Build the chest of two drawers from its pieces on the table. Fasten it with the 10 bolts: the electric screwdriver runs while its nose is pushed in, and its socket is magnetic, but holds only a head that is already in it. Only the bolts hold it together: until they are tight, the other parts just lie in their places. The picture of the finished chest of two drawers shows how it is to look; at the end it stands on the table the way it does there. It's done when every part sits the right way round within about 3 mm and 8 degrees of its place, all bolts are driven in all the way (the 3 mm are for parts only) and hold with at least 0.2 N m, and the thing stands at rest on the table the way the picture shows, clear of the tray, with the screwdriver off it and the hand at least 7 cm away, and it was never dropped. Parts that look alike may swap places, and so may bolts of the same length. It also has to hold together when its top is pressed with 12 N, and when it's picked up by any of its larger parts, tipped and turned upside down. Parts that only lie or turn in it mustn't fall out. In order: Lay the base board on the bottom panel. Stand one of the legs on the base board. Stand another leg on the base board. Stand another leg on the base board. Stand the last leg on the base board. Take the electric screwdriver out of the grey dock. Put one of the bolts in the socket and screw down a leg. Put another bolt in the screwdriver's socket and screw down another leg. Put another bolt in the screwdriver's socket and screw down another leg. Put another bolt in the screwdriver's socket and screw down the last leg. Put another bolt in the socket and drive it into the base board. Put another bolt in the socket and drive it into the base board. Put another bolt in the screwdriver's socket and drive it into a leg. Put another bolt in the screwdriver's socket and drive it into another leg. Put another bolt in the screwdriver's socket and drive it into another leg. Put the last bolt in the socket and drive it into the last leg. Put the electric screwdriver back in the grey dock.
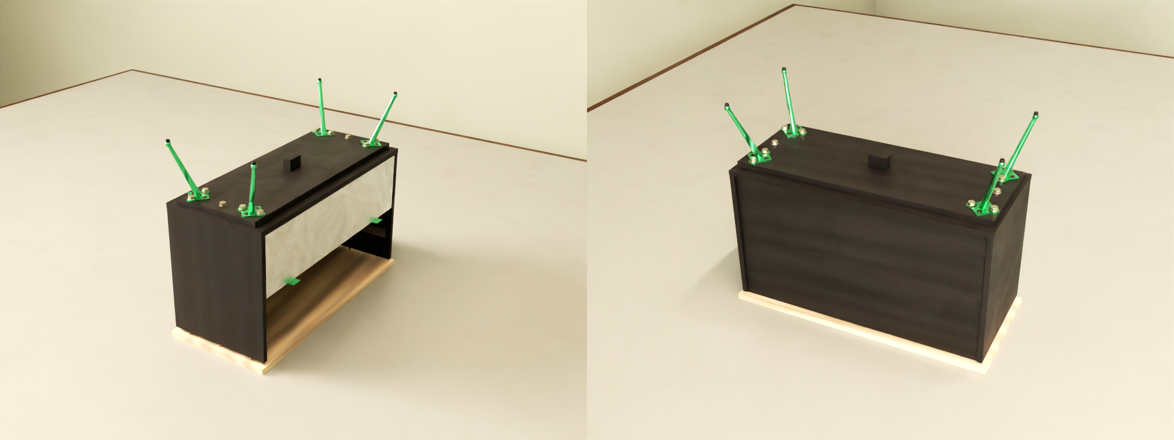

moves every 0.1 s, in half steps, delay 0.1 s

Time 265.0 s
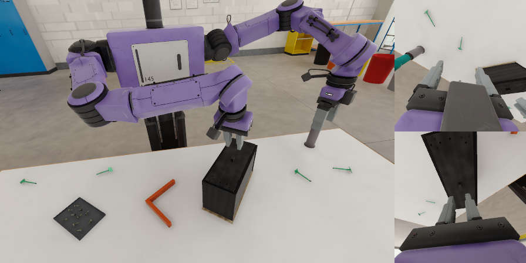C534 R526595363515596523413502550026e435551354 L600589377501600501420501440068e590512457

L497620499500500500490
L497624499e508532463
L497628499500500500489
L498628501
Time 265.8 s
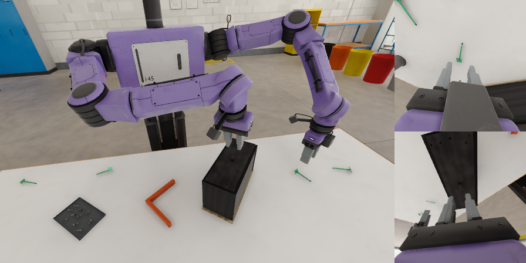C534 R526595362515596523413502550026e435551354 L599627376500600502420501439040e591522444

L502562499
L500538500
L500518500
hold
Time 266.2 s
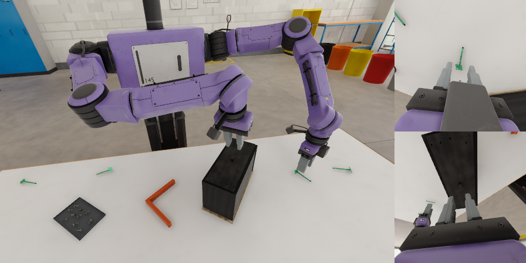C534 R526595362515596523413502550026e435552354 L599637377500600501420501439040e590527439

hold
hold
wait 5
L500500500500500500489
L500508500
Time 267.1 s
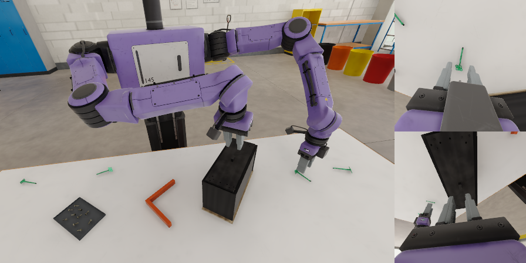C534 R526595363515596523413502550026e435552354 L599638377501600501420501439040e590527439

L500522500500500500488
L500536500
L500546500
L500548500
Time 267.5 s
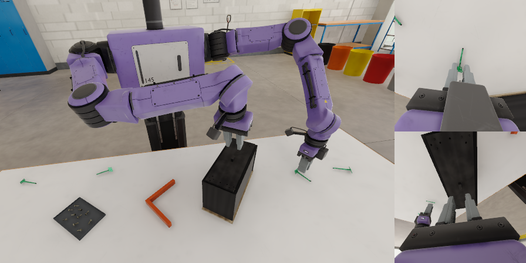C534 R526595363515596523413502550026e435552354 L599641377501600501420501440017e590529436

L500544500500502500500
L500532500
hold
hold
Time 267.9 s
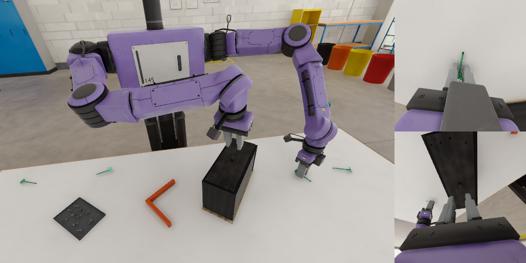C534 R526595362515596523413502550026e435552354 L599647377500600501420501440017e589532433

hold
hold
L500500500500500500483
hold
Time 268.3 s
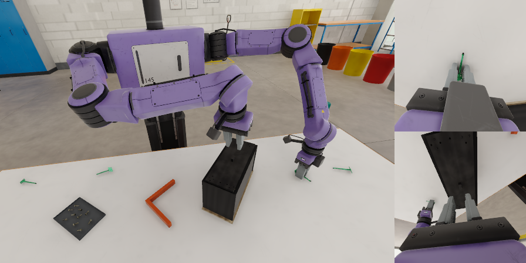C534 R526595363515596523413502550026e435552354 L599648377500600501420501440014e589532433

hold
hold
hold
L498500501
hold
hold
hold
L500500500
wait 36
R499498498504506501500 L500488500
R497494492509516501500 L500466500e507486521
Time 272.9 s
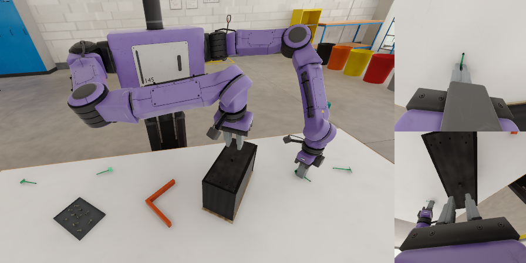C534 R526595363515596523413502550026e435552354 L599648377500600501420501440004e589532433

R495488485518532502503e487496494 L490444495497504503500
R493482479525546504500 L474434486494510506500e509474537
R491480476531558504495 L443442472487522511500
R492476467536566504500 L410454452479536518500
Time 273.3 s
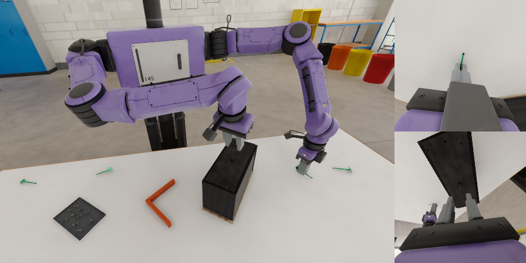C534 R525594361517594528420497561029e433551353 L598642376499600500419499442004e590530437

R492476465538570505500e466500487 L384464438472548523500
R491476463538570505500 L371464430466556525500e505512513
R493474464538570505500 L369458432462558524500
R493476464538570505500 L372446433458560524500
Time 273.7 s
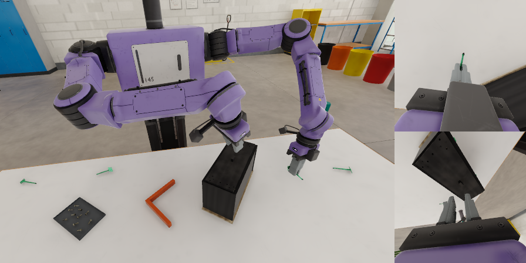C534 R524590356527589538447481583024e428551351 L583635368488599489409484462004e591528439

R493474464538572505497e455504488 L375436437454560521500
R491474463538572505507 L380424437450560516500
R491472463537572504500 L381414441447558513500
R490472461537570504500 L383406446444556510500
